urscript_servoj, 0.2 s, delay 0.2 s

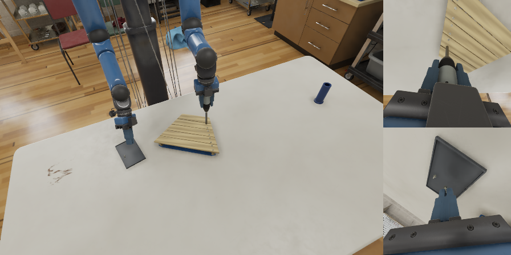R joints -2 -15 88 -16 -39 -37, 434 -242 52, 56 -16 -82, -59 62 -52, 2. L joints -13 8 94 0 -102 0, 475 127 179, 0 0 -100, -22 -98 0, 33. Torso joints 821. Base. Camera 1102 -160 832, -61 20 -76, 38 92 -6
servoj([-0.0384, -0.2687, 1.5323, -0.2826, -0.6892, -0.6407]) # right
rq_move(250) # right
servoj([-0.2211, 0.1435, 1.6375, -0.0033, -1.7865, 0.0014]) # left
rq_move(166) # left
set_torso([0.821])
set_base([0.000, 0.000, 0.0000])

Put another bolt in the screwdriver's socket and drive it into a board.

servoj([-0.1511, -0.3198, 1.4968, -0.6446, -0.5210, -0.6446]) # right
rq_move(255) # right
servoj([-0.2227, 0.1422, 1.6268, -0.0017, -1.7749, 0.0024]) # left
rq_move(255) # left
set_base([0.000, 0.000, 0.0002])
